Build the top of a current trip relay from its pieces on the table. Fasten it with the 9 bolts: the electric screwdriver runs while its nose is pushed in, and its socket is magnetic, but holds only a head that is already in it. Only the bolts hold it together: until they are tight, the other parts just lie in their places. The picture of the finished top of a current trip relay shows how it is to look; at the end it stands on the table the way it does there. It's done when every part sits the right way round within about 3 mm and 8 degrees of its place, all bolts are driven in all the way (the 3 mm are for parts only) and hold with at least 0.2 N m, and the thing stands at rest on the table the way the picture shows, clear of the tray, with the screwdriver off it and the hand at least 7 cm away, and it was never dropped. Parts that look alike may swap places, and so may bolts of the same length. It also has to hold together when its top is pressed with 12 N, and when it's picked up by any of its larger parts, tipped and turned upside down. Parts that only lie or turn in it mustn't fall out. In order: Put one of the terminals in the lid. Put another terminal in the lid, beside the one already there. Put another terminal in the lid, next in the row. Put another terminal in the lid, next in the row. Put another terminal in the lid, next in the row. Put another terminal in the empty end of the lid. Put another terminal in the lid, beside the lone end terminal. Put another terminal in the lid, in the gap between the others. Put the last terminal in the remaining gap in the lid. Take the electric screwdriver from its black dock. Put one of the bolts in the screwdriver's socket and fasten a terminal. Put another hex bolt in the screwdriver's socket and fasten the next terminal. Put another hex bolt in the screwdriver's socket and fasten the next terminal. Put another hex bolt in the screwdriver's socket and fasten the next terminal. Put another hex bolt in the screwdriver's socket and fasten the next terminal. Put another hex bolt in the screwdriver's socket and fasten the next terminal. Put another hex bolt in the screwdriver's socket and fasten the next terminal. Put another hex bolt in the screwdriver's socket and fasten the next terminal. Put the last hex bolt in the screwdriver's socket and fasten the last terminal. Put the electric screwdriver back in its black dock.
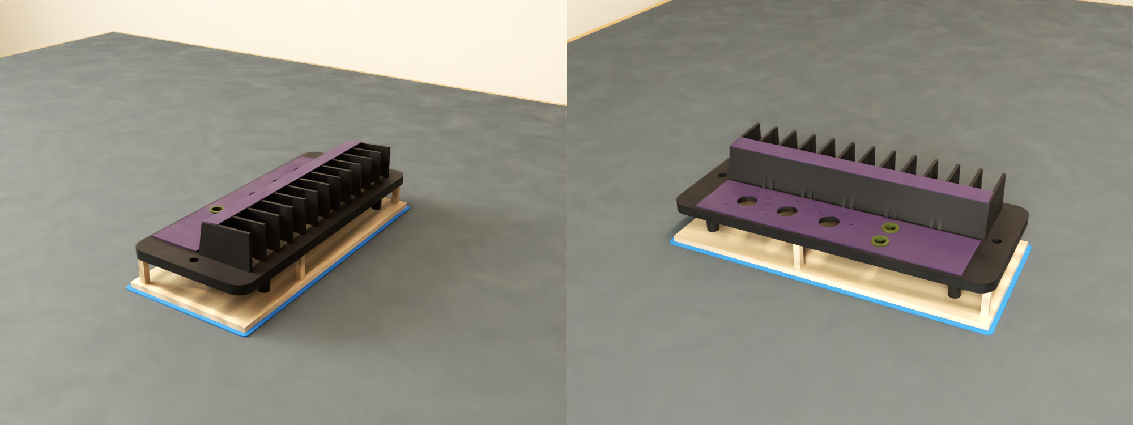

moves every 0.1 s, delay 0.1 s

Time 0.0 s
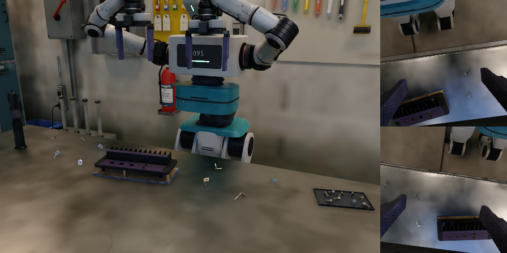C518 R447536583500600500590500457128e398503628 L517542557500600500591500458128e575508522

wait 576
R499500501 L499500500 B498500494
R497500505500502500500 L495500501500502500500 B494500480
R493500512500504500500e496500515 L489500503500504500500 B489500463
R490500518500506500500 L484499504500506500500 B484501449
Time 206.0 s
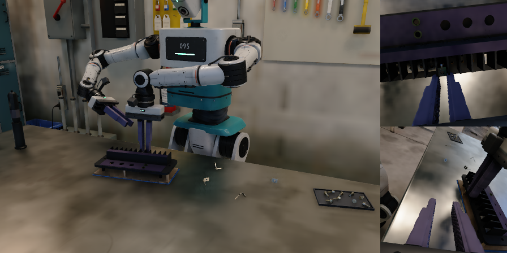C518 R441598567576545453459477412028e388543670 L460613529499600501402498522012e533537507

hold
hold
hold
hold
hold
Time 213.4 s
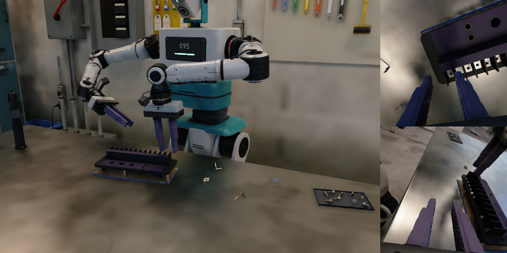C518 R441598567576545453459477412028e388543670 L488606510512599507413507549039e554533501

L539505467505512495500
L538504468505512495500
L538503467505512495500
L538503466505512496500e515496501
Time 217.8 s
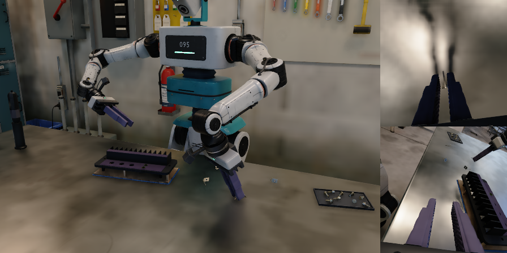C518 R441598567576545453459477412028e388542669 L537624467538590520452500588013e564539502

hold
hold
hold
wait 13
L500497501
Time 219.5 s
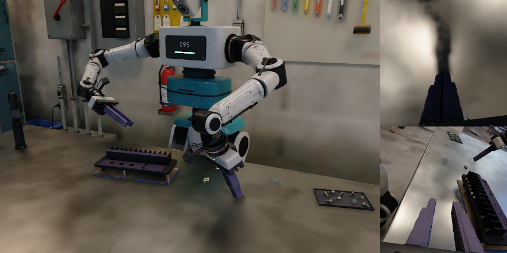C518 R441598567576545453459477412028e388542669 L537624468538590520452500588001e564539502

L499492502
L496486504501498500500
L491482508502496501500
L482479515503492501500
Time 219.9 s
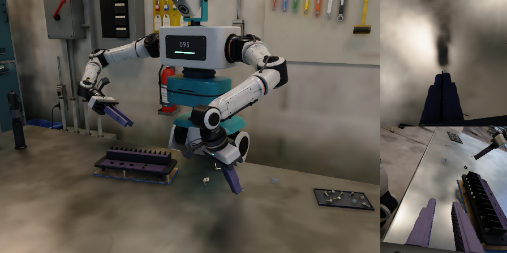C518 R441598567576545453459477412028e388542669 L535618470536590522449499586001e565536502

L475479521504488501500
L468480526505485501500
R500500499501501500500 L464482529506483501500
R501499497504502501500 L462484531507482501500
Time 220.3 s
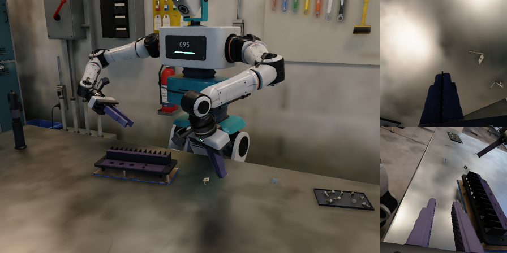C518 R441598567576545453459478412028e388542669 L522609481528589536432492573001e561535502

R504498494508504503500 L461487533508482500500
R508496489515508506500 L460489533508482499500
R510493485520511508500 L460490532508482499500
R510491483521513509500e491483471 L463491530508483499500
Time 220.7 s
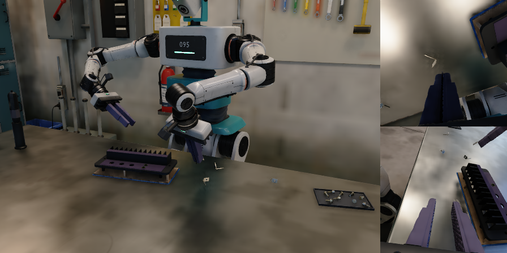C518 R444596562567560456450492414028e386539664 L504604495517584552414486550001e554537502

R510492483521515510500 L466492528508485499500
R510492483521517510500 L466492527509485499500
R511491483520519511500 L465493528509485498500
R511491483520520512500 L463494529510484497500
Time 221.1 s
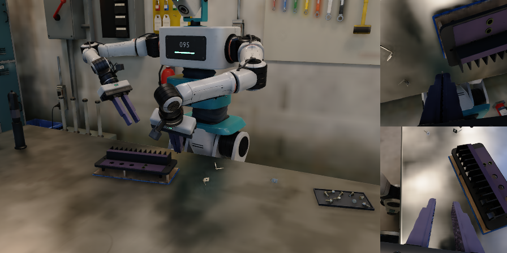C518 R449592555545582465430508429028e384531645 L488600508505576565405484526001e548540503

R510489481519522513500 L460494530511484497500
R510488480518524515500 L460495530512484496500
R511487482516525516500 L460498530512484495500
R510490484513523515500 L462499529511485496500
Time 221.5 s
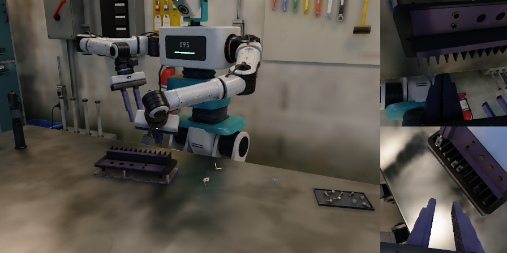C518 R453587546515597479409506460028e391518614 L470598521492563577401488499001e540545506

R508496487510519512500 L465501528511487496500
R506503490507514509500 L472501522509490497500
R503511493504508505500 L481502514506493498500
R501514496501503502500 L490501508503496499500
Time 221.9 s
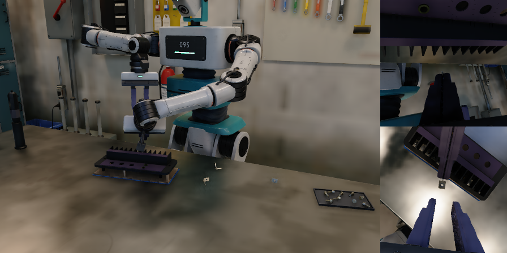C518 R456588542498599490402496481028e402513599 L458599531482553583402495482001e535549509

R500512498e502502497 L496501503
R500507499
hold
R500501500500500500500
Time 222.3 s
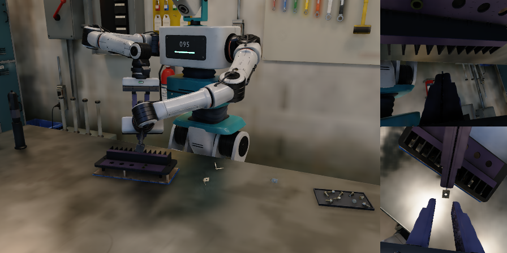C518 R456592541497599490402495482028e403514598 L457599532481553583402495481001e535550510

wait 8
R500501500500500500492
R500503500499499500500
R499507500
R498511499498498501500
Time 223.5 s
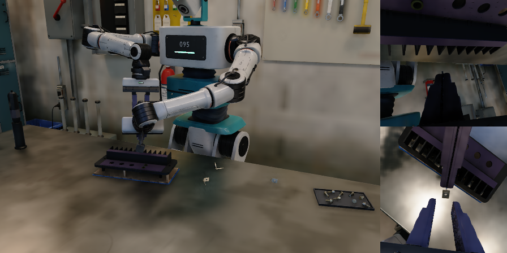C518 R456593541497599489402495481020e402515598 L457599532481553583402495481001e535550509

R498512498497497501500
R499511499498497501500
R499510499
R500507499
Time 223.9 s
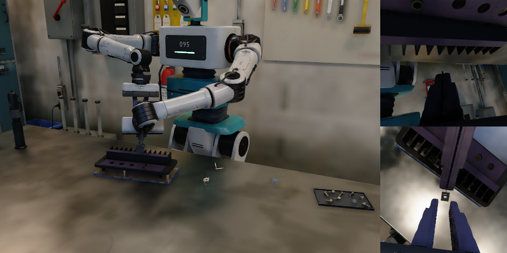C518 R455598540496599486403493477020e402517598 L457599532481553583402495481001e535550509

R500503499
hold
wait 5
R500500500500500500480
hold
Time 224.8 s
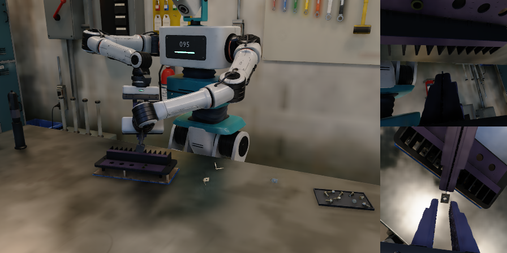C518 R455599540496599486403493477020e402518598 L457599532481553583402495481001e535550509

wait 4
L500500500500500500515
L500500500500500500508
hold
hold
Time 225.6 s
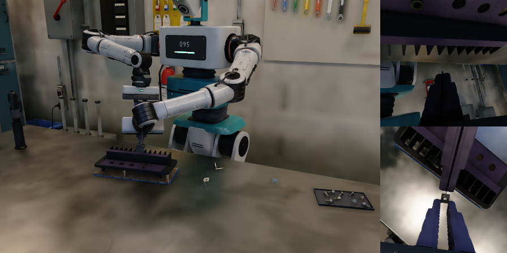C518 R455599540496599486403493477012e402518598 L457599532481553583402495481001e535550509

hold
hold
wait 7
L501498498
L501495494
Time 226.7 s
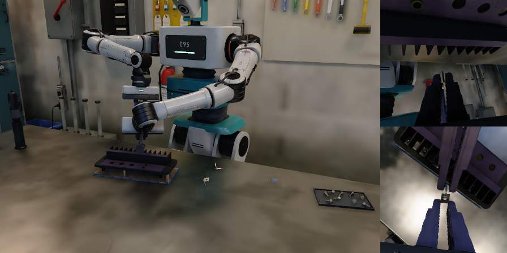C518 R455599540496599486403493477012e402518598 L457599531481553583402495481008e535550509

L503490488
L507485485500500500520
R497501499500503499500 L513480488
R492501498501507498500 L519476495
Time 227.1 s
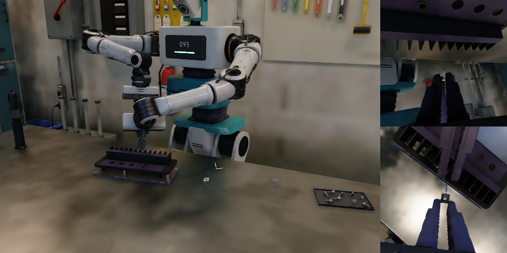C518 R454599540496599486402493479012e402518598 L460592526481553583402495481008e537546508

R484501496504513497500 L524473504
R477501493506520497500 L529470511e540488489
R473501492506523497500 L530470514
R473501491506523498500 L527473515
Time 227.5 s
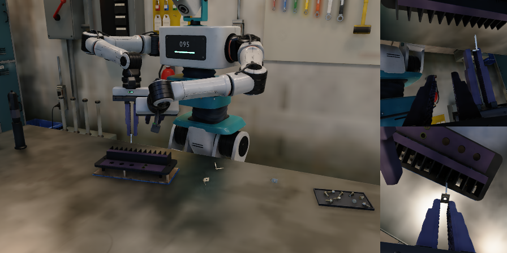C518 R445600537499600494400499506012e401520599 L472580530481553582402495480028e554541503

R479501493505518498500 L520479512
R487500496503512499500 L513486507
R493500498501506500500 L507493504
hold
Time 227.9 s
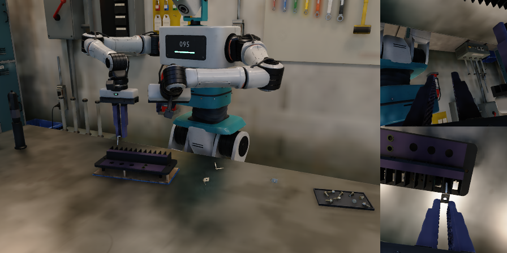C518 R439600535500600500403500526012e401521599 L479573533481553583402495481028e562539502

hold
hold
hold
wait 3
R500501500
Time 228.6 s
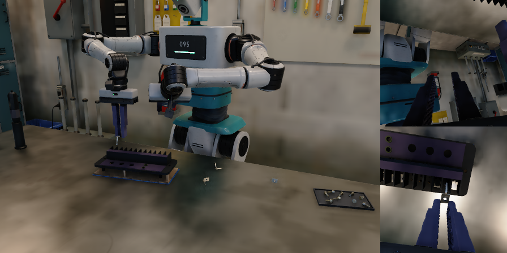C518 R439600535500600500403500526012e401521599 L479573533481553583402495481028e562539502

R500503500
R500506500
R499509500
R499512501
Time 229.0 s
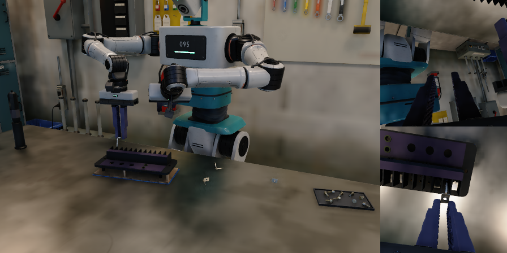C518 R438603535500600500403500526012e401522599 L479573533481553583402495481028e562539502

R499513501
R500512501
R500509501
R500505500
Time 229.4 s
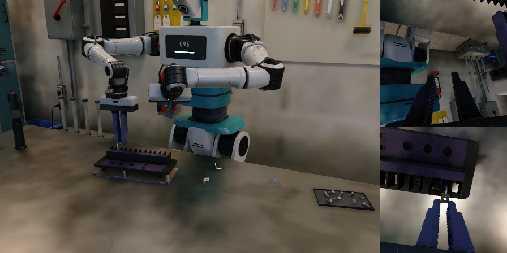C518 R438608535500600500403500526012e401525599 L479573533481553583402495481028e562539502

hold
hold
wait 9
R500501500501500500500
R500502500
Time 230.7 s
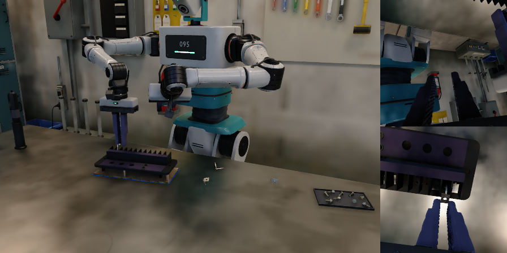C518 R438608535500600500403500526012e401525598 L479573533481553583402495481028e562539502

R500503500
R500504500
R500505500
R500504499
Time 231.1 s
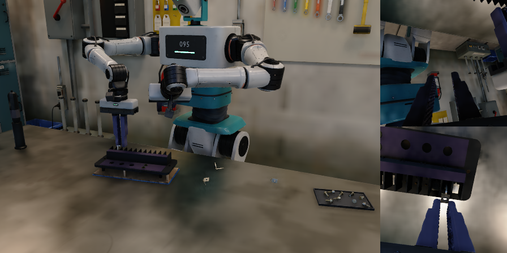C518 R438610535500600501403500526012e401526598 L479573533481553583402495481028e562539502

R500503499
R500503500500500501500
R500503501501500503500
R500502501501500505500
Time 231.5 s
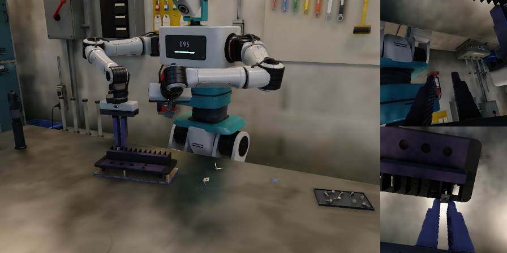C518 R438612535498600502403498526012e402526597 L478573533481553583402495481028e562539502

R500501500500500502500
R500500500499500497500
R500500500498500493500
R500501499498500493500
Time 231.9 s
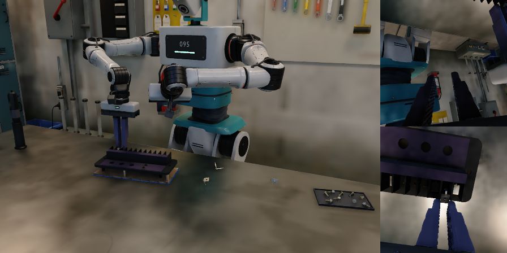C518 R438612535501600500403501526012e401527598 L479573533481553583402495481028e562539502

R500501499500500498500
R500500499501500504500
R500500500502500507500
R500500501502500507500
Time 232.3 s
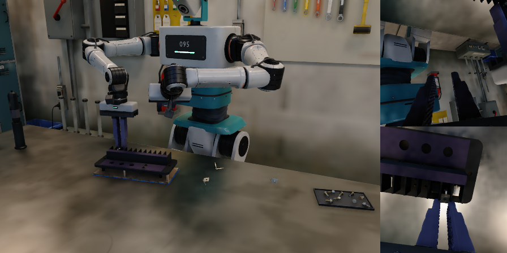C518 R438612535498600501403498526012e402527597 L479573533481553583402495481028e562539502

R500500500500500502500
R500500500499500496500
R500501500499500493500
R500501499498500493500
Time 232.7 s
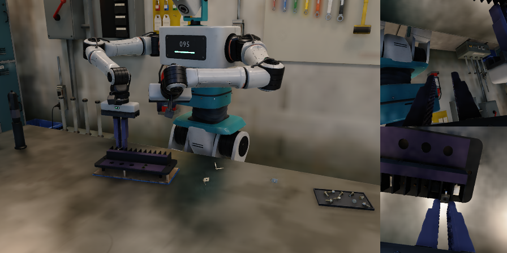C518 R438612535501600501403500526012e402527598 L478573533481553583402495481028e562539502

R500501500499500498500
R500501500501500504500
R501500500502500507500
R500501500502500507500
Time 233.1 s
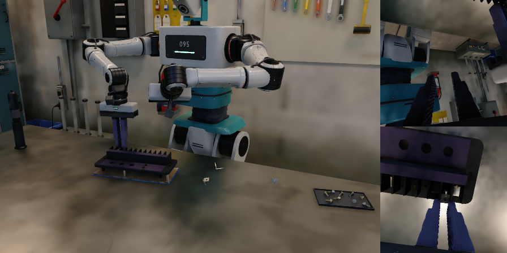C518 R438612535498600501403498526012e403527597 L479573533481553583402495481028e562539502

R499501500500500502500
R500501499499500496500
R500502499
R500503499500500498500
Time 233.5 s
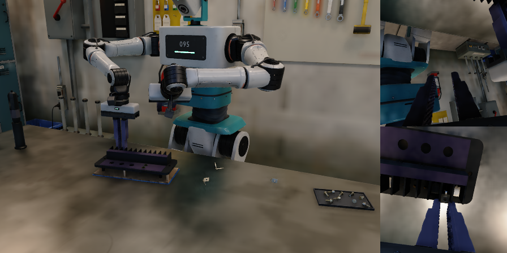C518 R438613535499600501403499526012e403527597 L478573533481553583402495481028e562539502

hold
hold
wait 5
R500501500
hold
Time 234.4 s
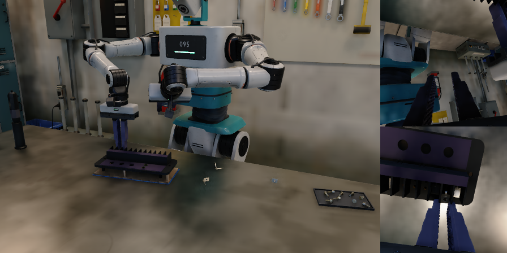C518 R438614535500600501403499526012e402528597 L479573533481553583402495481028e562539502

R499501500500500500514
R499500500500500500507
hold
hold
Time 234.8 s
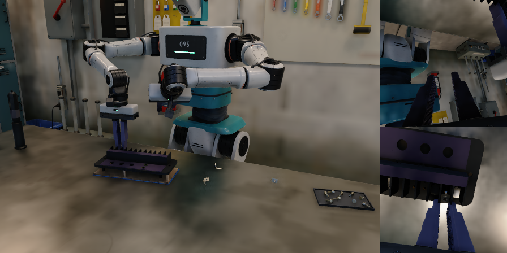C518 R438614535500600501403499526021e402528597 L479573533481553583402495481028e562539502

hold
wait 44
R500499500
R501496501
R501491503
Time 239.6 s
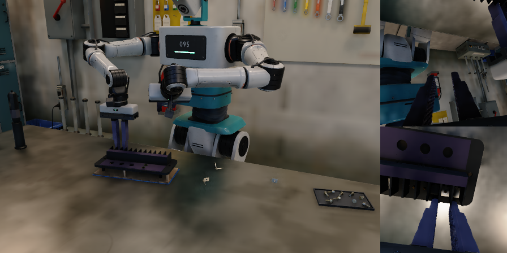C518 R438614535500600501403499526019e402528597 L479573533481553583402495481028e562539502

R501485506
R500481510500499500500
R495482516500497500500e489485514
R489486524500496500500
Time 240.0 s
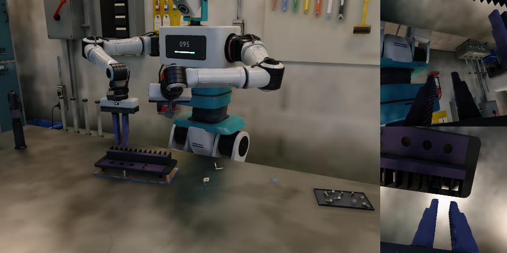C518 R438607538500600501403499525019e399523601 L479573533481552583402495481028e562538503

R483491531500495500500
R479495537500493500500
R477496539500492499500
R476497539501492499500
